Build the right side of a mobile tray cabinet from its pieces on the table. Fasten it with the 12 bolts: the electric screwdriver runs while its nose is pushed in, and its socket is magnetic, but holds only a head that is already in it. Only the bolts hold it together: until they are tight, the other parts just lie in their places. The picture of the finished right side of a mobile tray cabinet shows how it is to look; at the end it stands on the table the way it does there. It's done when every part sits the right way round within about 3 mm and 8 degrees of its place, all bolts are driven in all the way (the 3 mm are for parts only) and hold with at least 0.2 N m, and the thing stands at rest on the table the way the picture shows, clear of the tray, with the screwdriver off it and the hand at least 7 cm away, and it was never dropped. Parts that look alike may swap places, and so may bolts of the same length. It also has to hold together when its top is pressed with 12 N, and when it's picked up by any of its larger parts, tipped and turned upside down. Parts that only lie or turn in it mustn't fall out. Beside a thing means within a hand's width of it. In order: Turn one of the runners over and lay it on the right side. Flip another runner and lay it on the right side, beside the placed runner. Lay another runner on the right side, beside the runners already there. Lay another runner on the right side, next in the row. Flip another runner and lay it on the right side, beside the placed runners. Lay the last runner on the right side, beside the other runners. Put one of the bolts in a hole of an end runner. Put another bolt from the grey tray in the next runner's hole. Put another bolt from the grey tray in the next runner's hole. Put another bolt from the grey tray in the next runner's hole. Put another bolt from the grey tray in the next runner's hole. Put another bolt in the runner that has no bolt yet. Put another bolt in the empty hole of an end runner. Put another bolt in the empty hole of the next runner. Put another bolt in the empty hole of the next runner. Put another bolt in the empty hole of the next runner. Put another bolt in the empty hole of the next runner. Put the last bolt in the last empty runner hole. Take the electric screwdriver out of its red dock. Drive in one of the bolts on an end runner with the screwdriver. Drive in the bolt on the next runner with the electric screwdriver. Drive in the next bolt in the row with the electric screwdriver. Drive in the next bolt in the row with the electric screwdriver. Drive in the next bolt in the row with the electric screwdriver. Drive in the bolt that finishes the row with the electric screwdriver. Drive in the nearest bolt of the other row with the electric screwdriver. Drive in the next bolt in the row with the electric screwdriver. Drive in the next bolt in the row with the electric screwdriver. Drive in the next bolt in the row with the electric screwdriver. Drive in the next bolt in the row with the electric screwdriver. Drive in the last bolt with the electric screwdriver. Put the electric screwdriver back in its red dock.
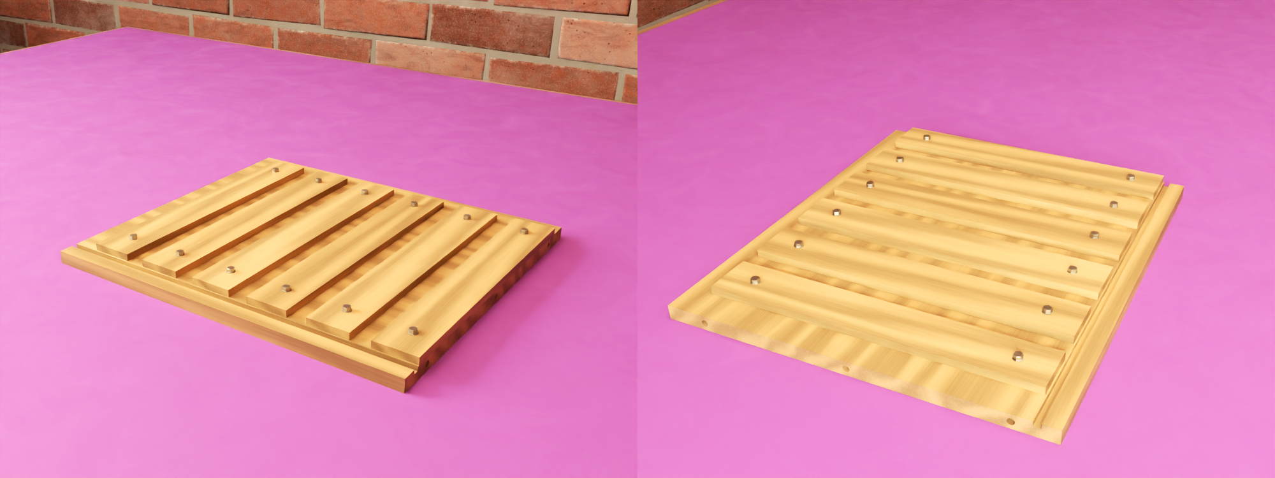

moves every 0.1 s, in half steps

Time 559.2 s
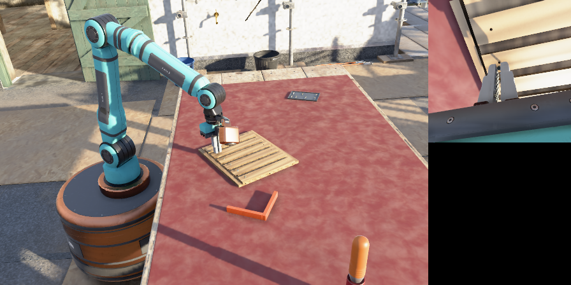C529 R485700585502600495586501551006

hold
R498500505
R497500504506500504500
R499500503515500508500
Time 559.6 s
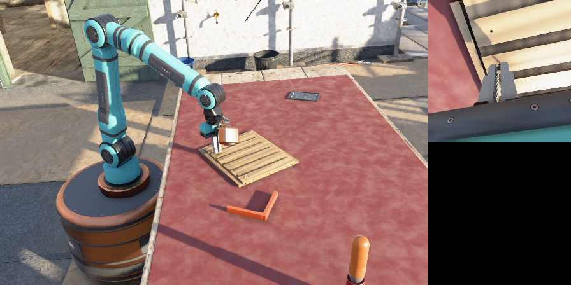C529 R485700586501600496586501551006

R500502500526500516500
R500502500535500521500
R501502497540500523500
R501504497543500524500
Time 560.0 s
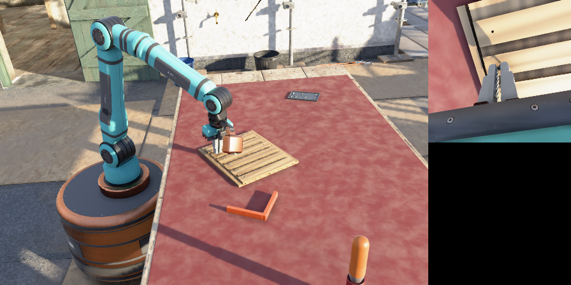C529 R485700585490598514586502551006

R501506497543500524500
R502506499540500523500
R502508499530500516500
hold
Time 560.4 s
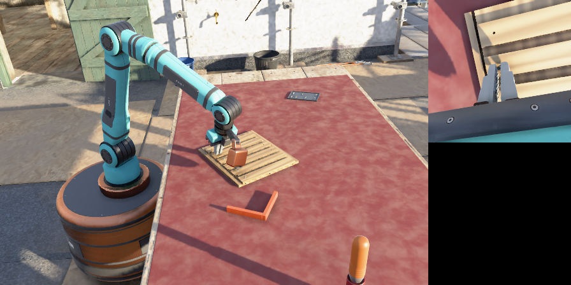C529 R485701585478591534586502551006

hold
R501508502
hold
hold
